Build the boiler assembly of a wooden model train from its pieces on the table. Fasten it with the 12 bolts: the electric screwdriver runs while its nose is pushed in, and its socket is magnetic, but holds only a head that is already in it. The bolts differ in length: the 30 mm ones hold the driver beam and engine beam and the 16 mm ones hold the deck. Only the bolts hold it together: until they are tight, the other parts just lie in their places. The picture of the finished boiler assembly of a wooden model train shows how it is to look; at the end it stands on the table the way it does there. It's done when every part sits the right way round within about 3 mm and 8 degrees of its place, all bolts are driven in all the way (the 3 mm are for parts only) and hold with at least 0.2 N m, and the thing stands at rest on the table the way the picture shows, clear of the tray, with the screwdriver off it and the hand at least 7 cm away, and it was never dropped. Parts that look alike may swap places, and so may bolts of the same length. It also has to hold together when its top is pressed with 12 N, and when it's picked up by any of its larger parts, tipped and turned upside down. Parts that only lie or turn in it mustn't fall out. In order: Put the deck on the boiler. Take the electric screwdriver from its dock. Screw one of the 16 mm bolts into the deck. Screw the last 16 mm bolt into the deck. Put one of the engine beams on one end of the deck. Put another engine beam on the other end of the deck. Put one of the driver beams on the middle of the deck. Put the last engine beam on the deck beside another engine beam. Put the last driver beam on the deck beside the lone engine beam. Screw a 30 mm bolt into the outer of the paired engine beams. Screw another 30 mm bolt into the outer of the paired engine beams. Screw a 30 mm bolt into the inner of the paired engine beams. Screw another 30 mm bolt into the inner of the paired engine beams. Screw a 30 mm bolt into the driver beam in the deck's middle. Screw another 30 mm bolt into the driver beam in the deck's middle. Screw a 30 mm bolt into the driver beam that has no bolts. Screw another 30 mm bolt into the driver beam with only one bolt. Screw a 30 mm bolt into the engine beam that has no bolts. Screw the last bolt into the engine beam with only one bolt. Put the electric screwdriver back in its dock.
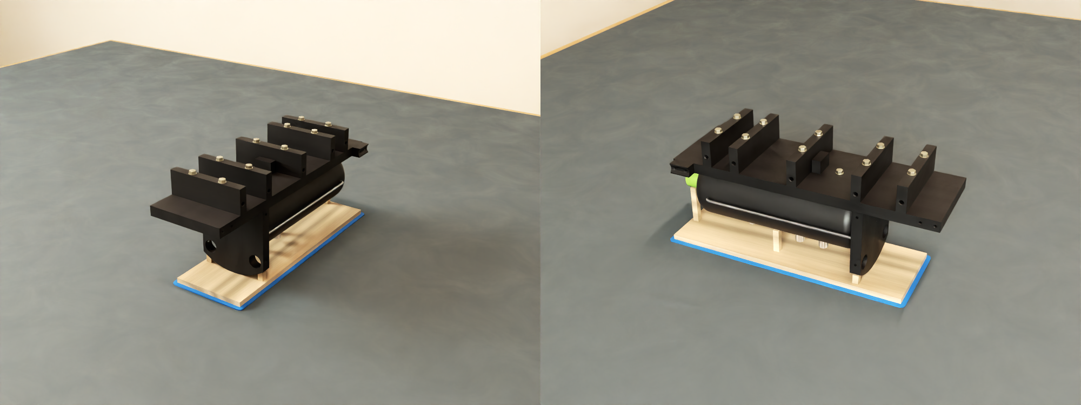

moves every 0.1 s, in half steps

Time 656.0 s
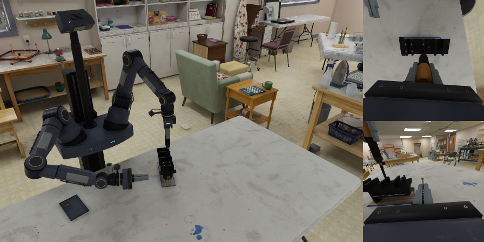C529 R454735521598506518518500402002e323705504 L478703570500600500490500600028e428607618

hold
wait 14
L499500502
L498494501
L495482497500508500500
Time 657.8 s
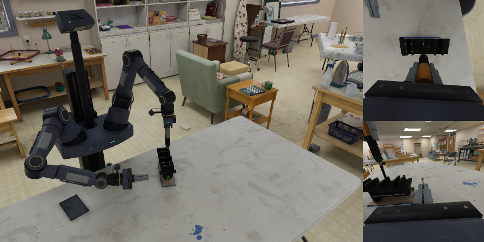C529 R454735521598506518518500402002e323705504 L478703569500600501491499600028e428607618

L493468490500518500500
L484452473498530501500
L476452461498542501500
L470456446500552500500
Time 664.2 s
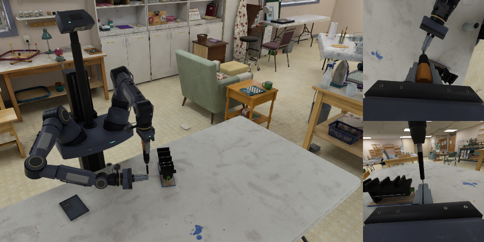C529 R454735521598506518518500402001e323705504 L453693520500600501441499581028e416622588

L499498504498400501500
L499498504498406501500
L499496502500412500500
L499496502500428500500
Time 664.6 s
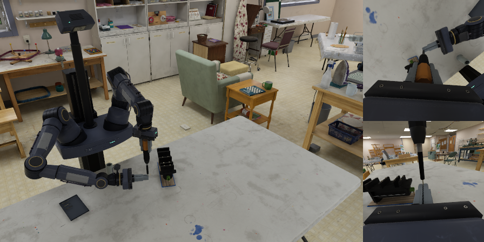C529 R454735521598506518518500402001e323705504 L453693521500600501403500525028e412623587

L499498502500452500500
L501496504500474500500
L501496502500490500500
L499494502
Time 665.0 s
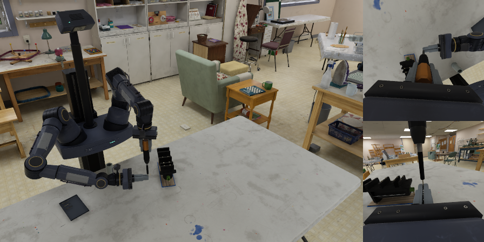C529 R454735521598506518518500402002e323705504 L453693521500600501400500508028e411623586

L501494502
hold
L501494502
R499500502
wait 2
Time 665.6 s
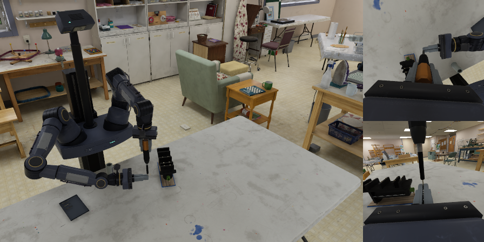C529 R454735521598506518518500402002e323705504 L453693520499600501400499508028e411623586

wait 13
L499498504
L499500504
hold
R501498502500500500514
R501498502500500500507
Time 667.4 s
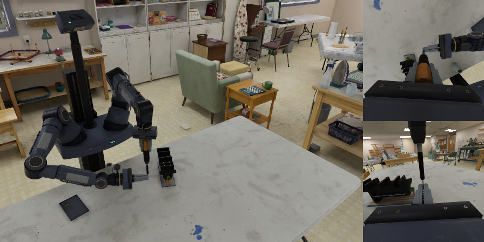C529 R454735521598506518518500402002e323705504 L453693521500600501400500508028e411623586

hold
hold
R499498502
hold
hold
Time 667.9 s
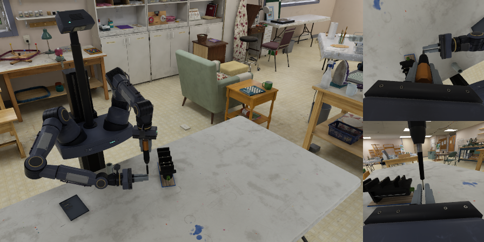C529 R454735521598506518518500402007e323705504 L453693521500600501400500508028e410623586

hold
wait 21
R499498502 L501496504
R492498500 L503490510500506500500
R483500499498500501500 L505484519500516500500
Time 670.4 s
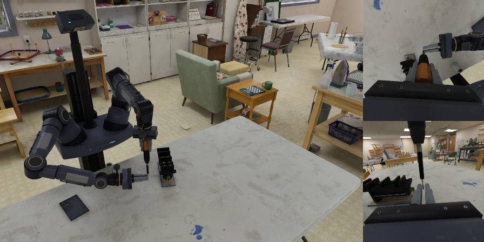C529 R453735520598506518518500402007e322705504 L454692521500600501400500510028e411623586

R472502497490498503500 L510478537500530500500
R462504498478496504500 L518476557500542500500
R453506497462494507500 L525476574498548501500
R451510495451492510500 L528480585500550500500
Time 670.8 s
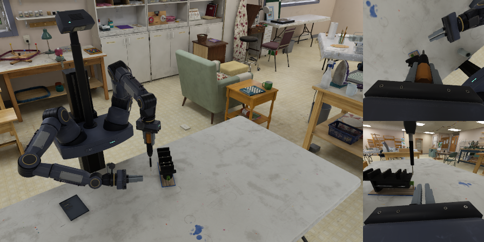C529 R445736519597512519521485403007e315700503 L457688532500600500407500538028e413615596

R448512494441490513500 L533486593500552500500
R448514494437488514500 L533492595500552500500e518466563
R446514494437484514500 L533496595500550500500
R446516494441482513500 L532498591502548499500
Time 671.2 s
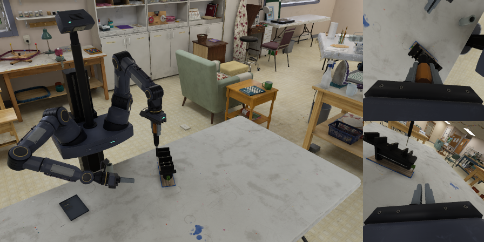C529 R435739518594528518530451418007e308688502 L463687550500600500426500567028e416607611

R446516493439478513500 L533500595502550499500
R448516494442476514500 L532502591500550500500
R449514496444472514500 L529510587501552502500
R449514496444470514500 L527516580501552502500
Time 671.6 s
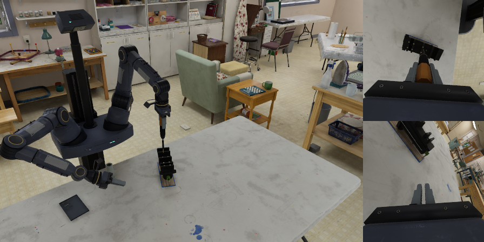C529 R422743516586547518550423460007e305673503 L471688572500600500462500592028e422603627

R448512492446470513500 L520518563500546500500
R448512492448468515500 L513518546500536500500
R446514494450464514500 L505516526500522500500
R445516495451462516500 L502514514500510500500
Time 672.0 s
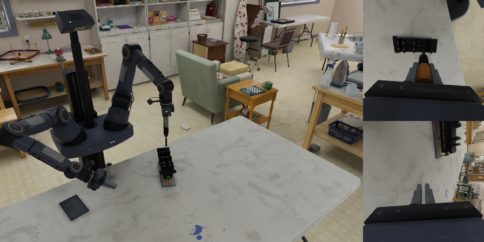C529 R410746514577562516562422508007e306658506 L475693582499600500488500599028e425602634

R446514493452460516500 L499506504500504500500
R448510492452458516500 L499500502
R448512492455456517500 L499498502
R446514493457454516500
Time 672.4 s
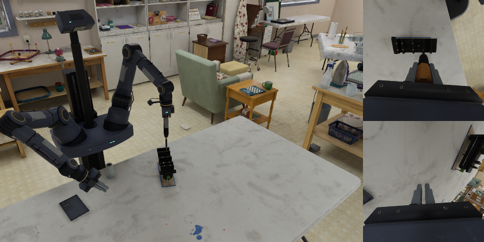C529 R398749512564576513560440553007e309646510 L475694583499600500490500600028e425602634

R444514493459452518500
R444514493462450519500
R446512494466450518500
R446510494466448518500
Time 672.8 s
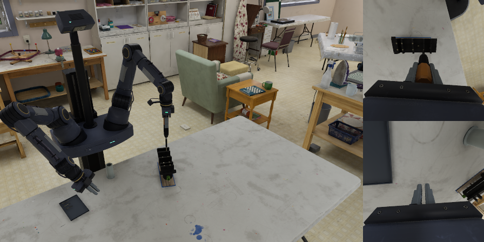C529 R386753510549587510538468587007e313638514 L475694583499600500490500600028e425602634

R444508493468446519500
R442510494470446519500
R442512494474444520500
R444512493477444521500
